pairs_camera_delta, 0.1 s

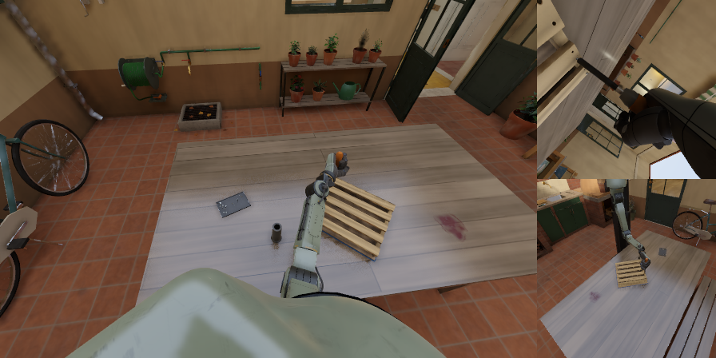R 373 -69 903, 97 -18 19, -26 -71 65, 0, tips 44 76 123, 27 49 78, 7 48 78, -14 45 71. Base. Head 50 50. Camera 845, 0 -64 -77

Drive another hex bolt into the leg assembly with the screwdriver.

position x=+0 y=+2 z=+2 rotation rx=+0.0 ry=+0.6 rz=-0.3 thumb thumb_x=-1 thumb_y=+2 thumb_z=-1 index index_x=+1 index_y=+7 index_z=-7 middle middle_x=+0 middle_y=+8 middle_z=-6 ring ring_x=-1 ring_y=+4 ring_z=-3 | base forward=+0 left=+0 turn_left=+0.0 | head pan=-0.2 tilt=+0.0
